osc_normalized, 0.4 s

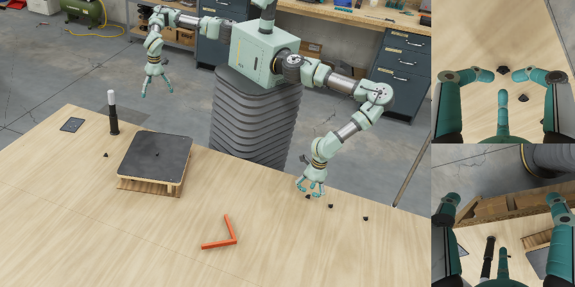R 400 -325 170, 0 0 -100, 21 98 0, 142, tips 0 -82 147, 72 41 146, -71 41 147. L 167 529 36, 0 0 -100, -93 -36 0, 32, tips 0 24 133, 21 -12 132, -21 -13 132. Base. Camera 1262 1143 1162, -52 -59 -61, -79 61 8

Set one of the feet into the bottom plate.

[0.000, 0.000, 0.000, 0.000, 0.000, 0.000, -1.00, 0.000, 0.000, 0.000, 0.000, 0.000, 0.000, 0.000, 0.000, 0.000, -0.004, 0.005, -0.039, 0.000, 0.000, 0.000, 0.55, 0.000, 0.000, 0.000, 0.000, 0.000, 0.000, 0.000, 0.000, 0.000, 0.000, 0.000, 0.000]
